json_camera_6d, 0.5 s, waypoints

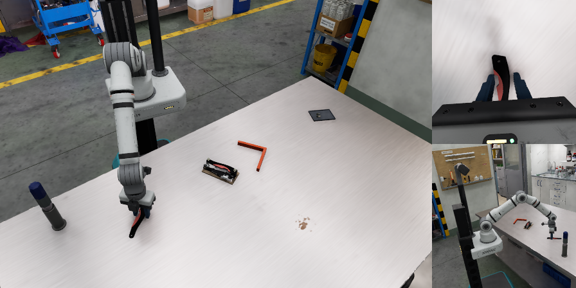R -270 252 1115, -2 71 70, 98 16 -13, 36. Base. Camera 979, 2 -71 -70
{"arm": {"position": [-0.270, 0.252, 1.115], "rotation": [0.207, -0.683, 0.701, 0.978, 0.161, -0.132], "gripper": 0.036}, "base": [0.000, 0.000, 0.000]}

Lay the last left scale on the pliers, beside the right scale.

{"arm": {"position": [-0.270, 0.253, 1.116], "rotation": [0.207, -0.683, 0.700, 0.978, 0.160, -0.132], "gripper": 0.000}, "base": [0.000, 0.000, 0.000]}
